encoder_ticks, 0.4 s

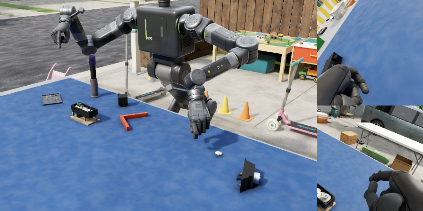R joints 41 47 -5 115 72 -85 25, 477 -244 1053, 9 41 -91, 95 25 20, 0, tips 33 78 94, 29 110 122, 5 40 64, -10 38 59, -22 38 54. L joints 47 77 -59 95 42 -62 76, 467 542 821, 1 -1 -100, -69 -73 0, 19, tips 17 -24 107, 17 -71 108, 7 -44 74, -10 -40 66, -22 -39 60. Torso joints 272. Base. Camera 1429 1215 1423, -69 -61 -38, -66 75 0
2516,2582,1994,3362,2864,1081,2329,0,33,78,94,29,110,122,5,40,64,-10,38,59,-22,38,54,2578,2926,1377,3125,2527,1343,2918,19,17,-24,107,17,-71,108,7,-44,74,-10,-40,66,-22,-39,60,272,0,0,2048

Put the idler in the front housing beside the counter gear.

2516,2582,1994,3362,2864,1081,2329,0,33,78,94,29,110,122,6,40,64,-10,38,59,-22,37,55,2584,2923,1399,3065,2532,1242,3025,18,17,-24,107,17,-70,108,7,-44,74,-10,-40,66,-21,-39,59,272,0,0,2048
